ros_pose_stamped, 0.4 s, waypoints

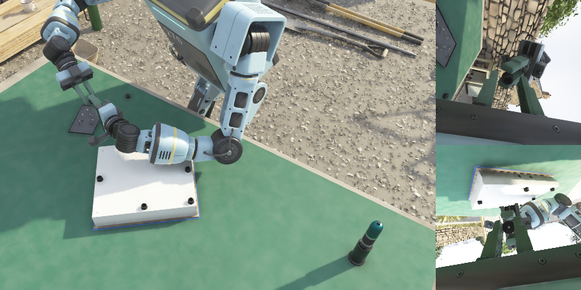R 442 -88 940, 1 87 -50, -100 1 0, 19. L 442 -65 941, 0 -100 0, 0 0 100, 33. Base. Camera 745 915 1819, -43 -49 -76, -76 65 0
right_pose: {position: {x: 0.4422, y: -0.0883, z: 0.9403}, orientation: {x: -0.610, y: 0.614, z: 0.352, w: 0.356}}
right_gripper: {position: 0.0186}
left_pose: {position: {x: 0.4420, y: -0.0645, z: 0.9407}, orientation: {x: 0.706, y: 0.002, z: -0.001, w: 0.708}}
left_gripper: {position: 0.0331}
base: {forward: 0.0000, left: 0.0000, turn_left: 0.000}

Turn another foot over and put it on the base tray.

right_pose: {position: {x: 0.4423, y: -0.0892, z: 0.9396}, orientation: {x: -0.610, y: 0.616, z: 0.352, w: 0.353}}
right_gripper: {position: 0.0001}
left_pose: {position: {x: 0.4416, y: -0.0663, z: 0.9406}, orientation: {x: 0.707, y: 0.001, z: -0.001, w: 0.707}}
left_gripper: {position: 0.0001}
base: {forward: -0.0001, left: -0.0001, turn_left: 0.000}
